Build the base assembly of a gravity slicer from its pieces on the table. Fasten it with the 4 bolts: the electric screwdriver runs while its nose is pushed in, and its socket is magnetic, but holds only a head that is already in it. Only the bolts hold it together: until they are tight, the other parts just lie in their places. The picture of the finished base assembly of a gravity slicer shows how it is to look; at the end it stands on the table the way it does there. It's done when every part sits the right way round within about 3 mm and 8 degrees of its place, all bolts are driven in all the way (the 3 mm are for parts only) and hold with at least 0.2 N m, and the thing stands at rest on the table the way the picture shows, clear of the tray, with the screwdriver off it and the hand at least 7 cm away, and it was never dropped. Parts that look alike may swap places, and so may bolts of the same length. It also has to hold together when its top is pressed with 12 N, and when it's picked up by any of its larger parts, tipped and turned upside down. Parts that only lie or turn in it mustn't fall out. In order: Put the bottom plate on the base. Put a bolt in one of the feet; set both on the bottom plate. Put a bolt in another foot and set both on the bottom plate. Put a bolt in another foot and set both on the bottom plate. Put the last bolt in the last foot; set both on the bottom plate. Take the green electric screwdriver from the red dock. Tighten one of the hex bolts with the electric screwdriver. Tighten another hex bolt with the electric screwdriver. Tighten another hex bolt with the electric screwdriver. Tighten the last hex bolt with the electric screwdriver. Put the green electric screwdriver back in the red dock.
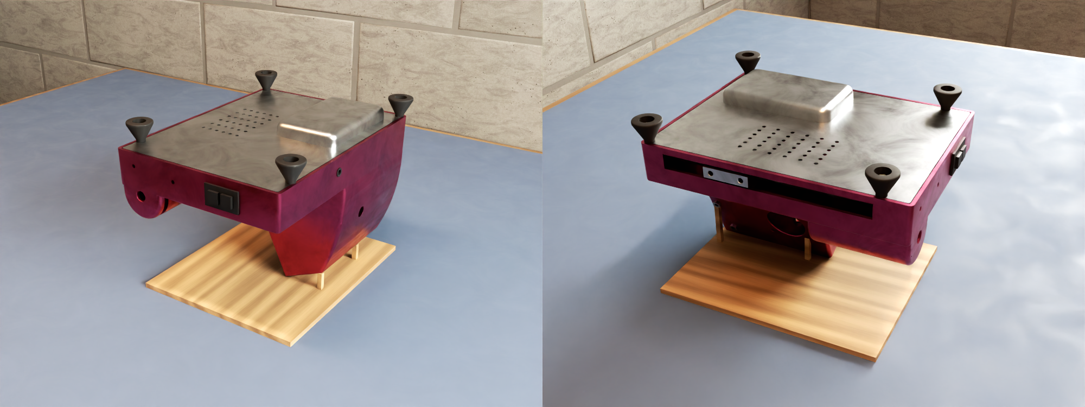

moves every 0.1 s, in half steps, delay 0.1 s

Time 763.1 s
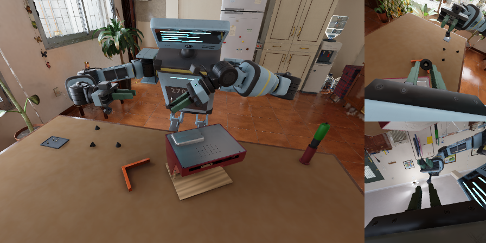C533 R462570399598489481519501598018e382587481 L500580391419557487484501599028e617568425

L598522479502488499500
L598524479500490500500
L598522479500490500500
L598526479500490500500
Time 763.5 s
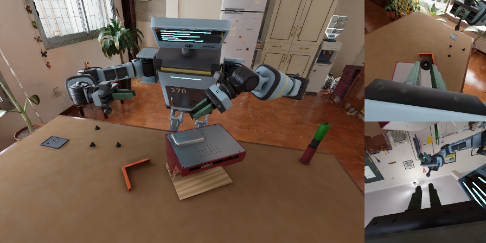C533 R462570399598489481519501598018e382587481 L521585387421557480477501597028e632573434

L596530480500490500500
L595534482500492500500e551516553
L594536480500492500500
L592542481500490500500
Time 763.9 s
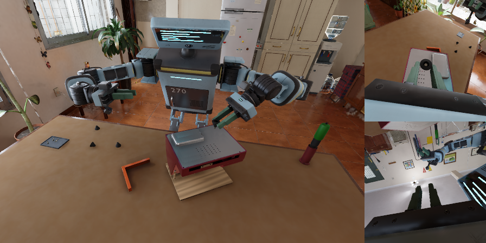C533 R462570399598489481519501598018e382587481 L542591382422557475470501595028e643577446

L589546484500488500500
L578550486500488500500
L558552487500490500500
L538550491500492500500
